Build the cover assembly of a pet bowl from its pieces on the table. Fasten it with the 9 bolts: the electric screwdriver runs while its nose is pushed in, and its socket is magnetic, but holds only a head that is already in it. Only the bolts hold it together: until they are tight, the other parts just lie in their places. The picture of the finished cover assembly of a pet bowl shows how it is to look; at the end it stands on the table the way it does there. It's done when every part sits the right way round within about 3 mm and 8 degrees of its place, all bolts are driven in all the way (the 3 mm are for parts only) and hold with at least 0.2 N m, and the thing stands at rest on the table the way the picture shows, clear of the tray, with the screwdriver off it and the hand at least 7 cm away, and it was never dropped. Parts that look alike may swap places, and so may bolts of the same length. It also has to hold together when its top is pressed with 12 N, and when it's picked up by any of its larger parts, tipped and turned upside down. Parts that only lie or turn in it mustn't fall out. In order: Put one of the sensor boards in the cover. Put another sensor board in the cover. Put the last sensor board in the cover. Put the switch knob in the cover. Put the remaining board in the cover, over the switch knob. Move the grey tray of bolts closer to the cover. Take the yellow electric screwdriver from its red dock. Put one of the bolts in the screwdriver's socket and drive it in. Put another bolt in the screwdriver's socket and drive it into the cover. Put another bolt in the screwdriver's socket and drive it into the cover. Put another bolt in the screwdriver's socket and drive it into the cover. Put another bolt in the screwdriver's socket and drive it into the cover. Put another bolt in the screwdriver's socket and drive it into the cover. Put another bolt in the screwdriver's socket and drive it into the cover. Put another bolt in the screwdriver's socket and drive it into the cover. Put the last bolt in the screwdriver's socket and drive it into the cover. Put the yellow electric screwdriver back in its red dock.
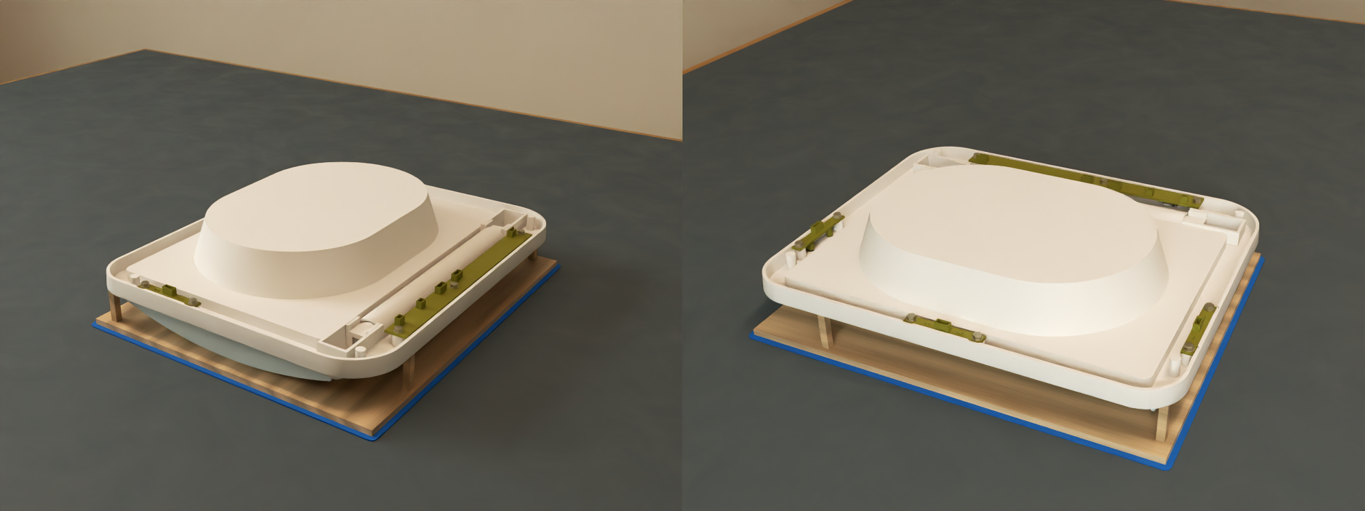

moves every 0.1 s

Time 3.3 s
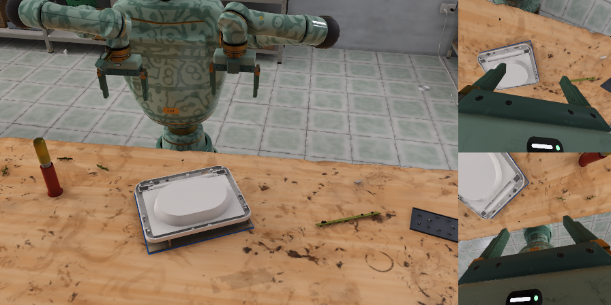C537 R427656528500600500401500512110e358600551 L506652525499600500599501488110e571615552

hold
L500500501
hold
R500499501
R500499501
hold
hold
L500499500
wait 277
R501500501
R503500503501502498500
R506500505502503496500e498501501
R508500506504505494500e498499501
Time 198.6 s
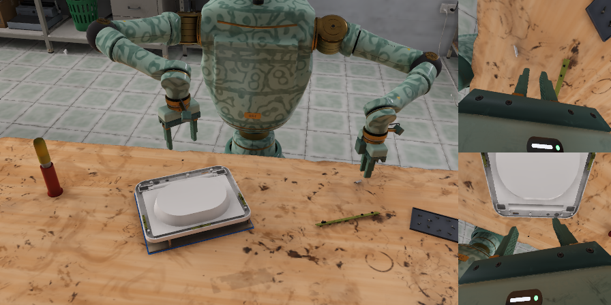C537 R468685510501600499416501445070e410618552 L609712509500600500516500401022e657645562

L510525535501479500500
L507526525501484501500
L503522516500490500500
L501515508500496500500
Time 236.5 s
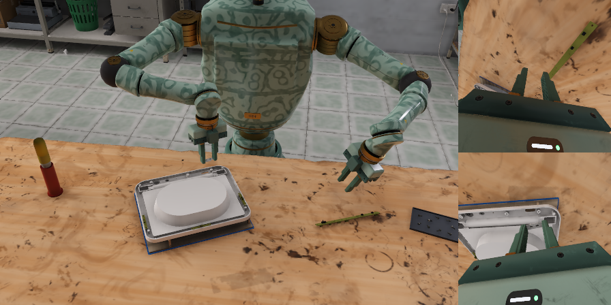C537 R486709520500600492589503546030e417643545 L588708490467593514540527413029e645654544

R478522501508515501500 L530526475488513478500
R487519501504509501500 L525525479489512481500
R494513500502504500500 L518525486491509485500
R499506500 L510521492494505490500
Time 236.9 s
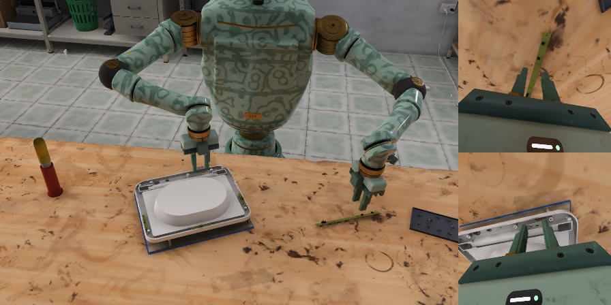C537 R480718520499600501595500531030e415647548 L599721481497600502528503404029e641657540

L504514496497503495500
R500500501 L500508499
hold
hold
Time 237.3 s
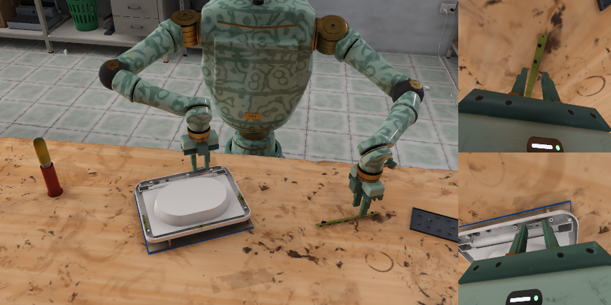C537 R480718520499600500595500531030e415647548 L600724480500600501526501403029e639659540

hold
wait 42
R501501501
R502502501
R502502501500499500500
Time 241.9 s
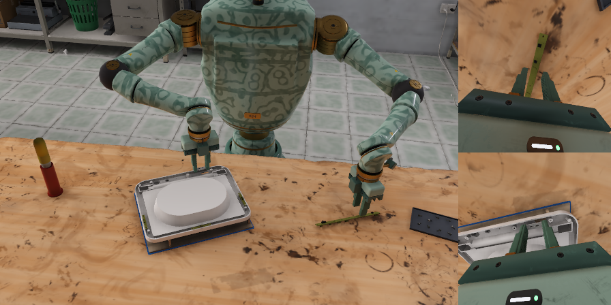C537 R480718520499600500595500531030e415648548 L600724480500600501526501403029e639659540

R501502501
hold
hold
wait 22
R500501501
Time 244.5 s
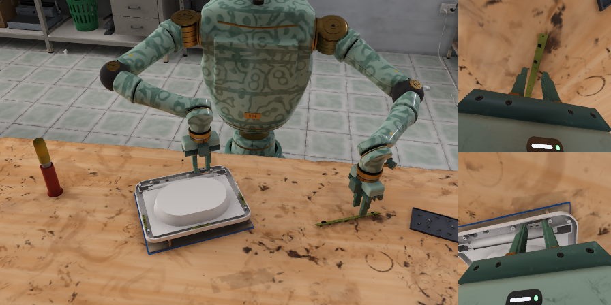C537 R480719520499600501595500532030e415648547 L600724480500600501526501403029e639659540

R501503500
R501505500
R500505500
R499504501
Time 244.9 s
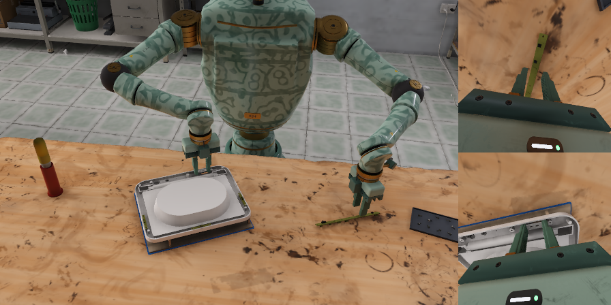C537 R481721520499600501595500532030e416649547 L600724480500600501526501403029e639659540

hold
R500500500
R500500500
R500501501
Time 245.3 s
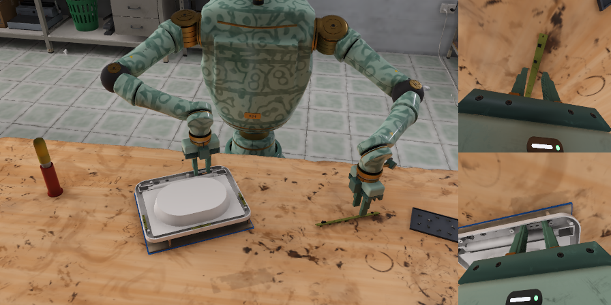C537 R480722520499600501595500532030e416650548 L600724480500600501526501403029e639659540

R500501501
hold
R500501500
hold
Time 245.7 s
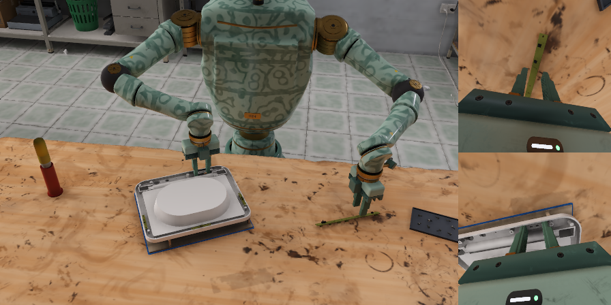C537 R480722520499600501595500532030e416650548 L600724480500600501526501403029e639659540

hold
R501500501
hold
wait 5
R500500500500500500515
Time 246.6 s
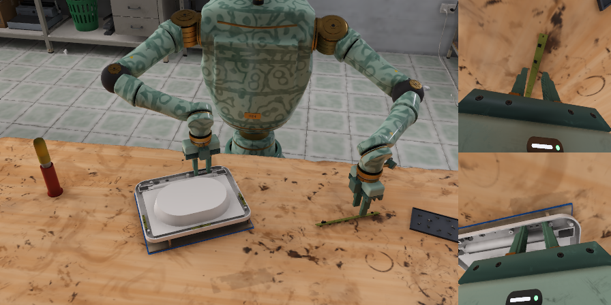C537 R481722520499600500595500532030e416650548 L600724480500600501526501403029e639659540

R500500500500500500504
hold
hold
hold
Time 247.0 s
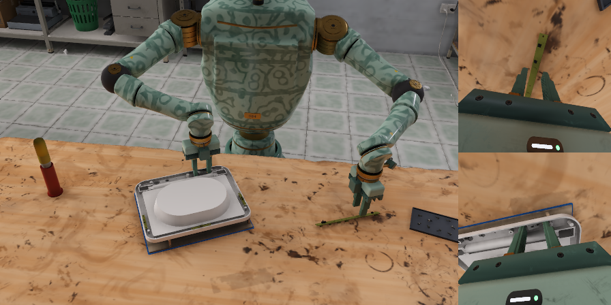C537 R481723520499600501595500532034e416650548 L600724480500600501526501403029e639659540

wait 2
R500499501
R500498501
R500496501
R500493500
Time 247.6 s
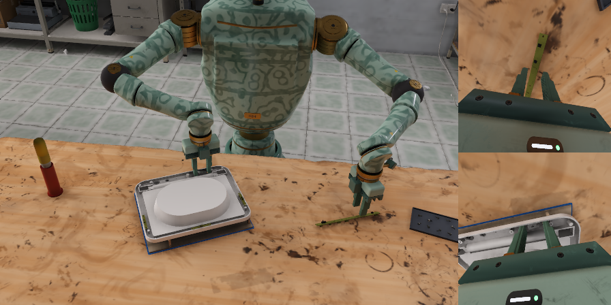C537 R480722520499600500595500532034e416650548 L600724480500600501526501403029e639659540

R498492500
R496493500
R494496499
R493497498500500500492
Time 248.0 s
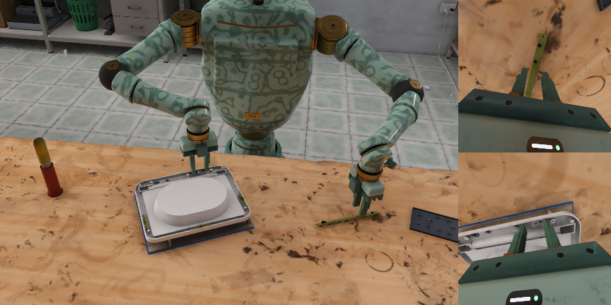C537 R479719520499600500595500532034e415648548 L600724480500600501526501403029e639659540

R493498498
R493499498500500500492
R492501497
R492502498500500500492
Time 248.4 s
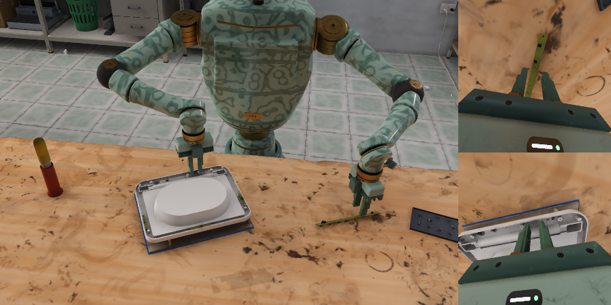C537 R475719518499600501595500532009e413648550 L600724480500600501526501403029e639659540

R494501499
R496501499500500500496
R498501499
R499500500
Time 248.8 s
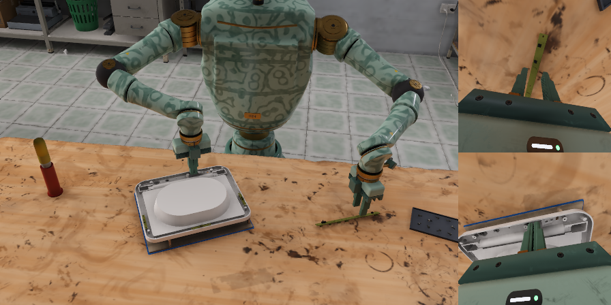C537 R474720518500600501595500532001e412648551 L600724480500600501526501403029e639659540

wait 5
R500500500
R500501500
R500503500
R500505501
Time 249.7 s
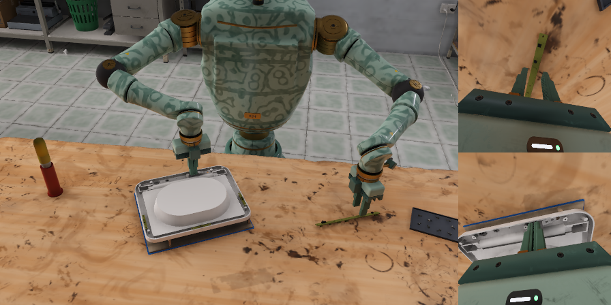C537 R474720518499600501595500532001e412649551 L600724480500600501526501403029e639659540

R501505501
R502503501
R503502501
R503501502
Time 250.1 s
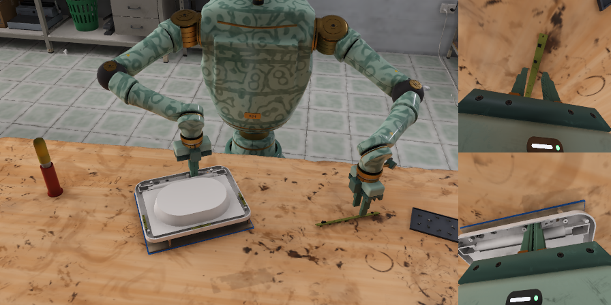C537 R474722518499600501595500532001e412650551 L600724480500600501526501403029e639659540

R503499502
R503499502
R503499501
R503499501
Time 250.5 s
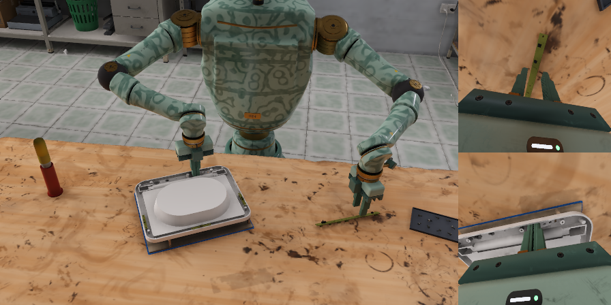C537 R476722519499600501595500532001e413650550 L600724480500600501526501403029e639659540

R503499501
R503500502
R503500502
hold
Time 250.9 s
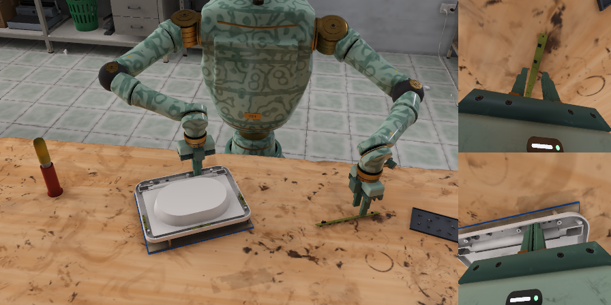C537 R477722519500600501595500532001e414650550 L600724480500600501526501403029e639659540

R502499501
hold
hold
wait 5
R499499500
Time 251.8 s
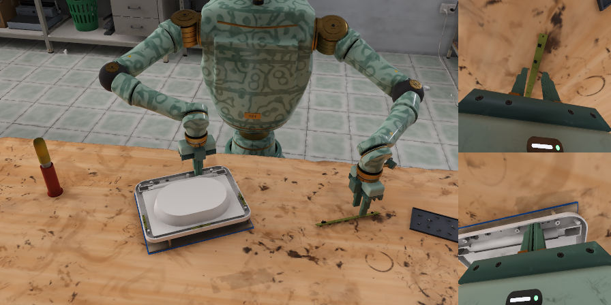C537 R477722519500600501595500532001e414650549 L600724480500600501526501403029e639659540

R499497500
R499494500
R498491500
R497489499
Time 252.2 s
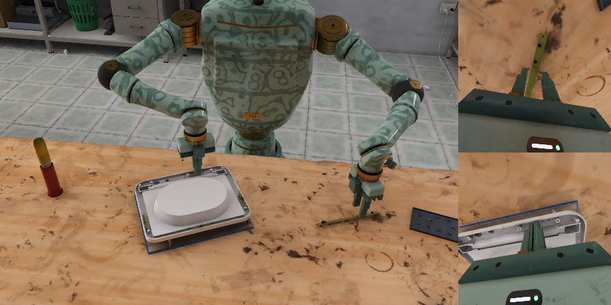C537 R477719519500600501595500532001e413648549 L600724480500600501526501403029e639659540

R497490499
R498494500
hold
R500499500
hold
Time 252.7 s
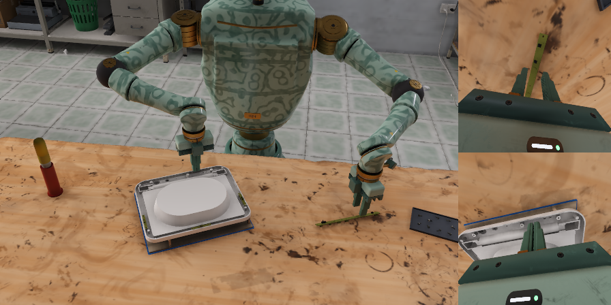C537 R476717519500600501595500532001e413647550 L600724480500600501526501403029e639659540

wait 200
L500503500
L499507500
L498511499
L498513499
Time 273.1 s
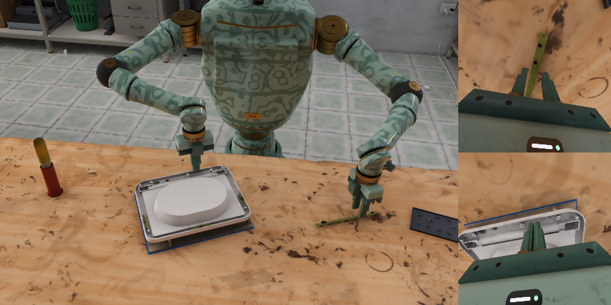C537 R476717519499600501595500532001e413647550 L599727480500600501526501403029e638661540

L499512499
L500509500
L500504501
hold
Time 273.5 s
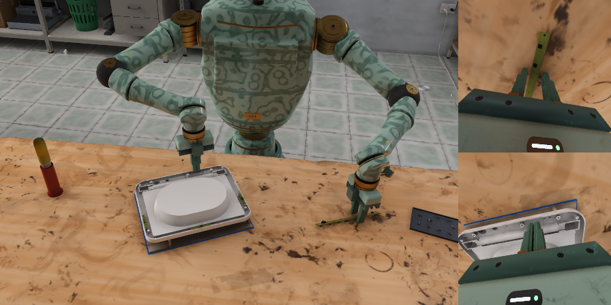C537 R476717519499600501595500532001e413647550 L599731480500600501526501403029e637663540

hold
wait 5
L501500501
L501500501500501500500
hold
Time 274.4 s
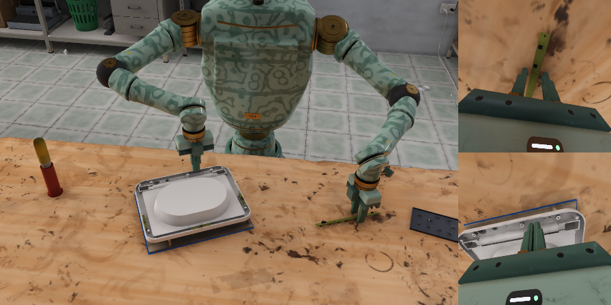C537 R476717519499600501595500532001e413647550 L599731480500600501525501403029e637663540

hold
L500500500
L500501500
hold
L500501501
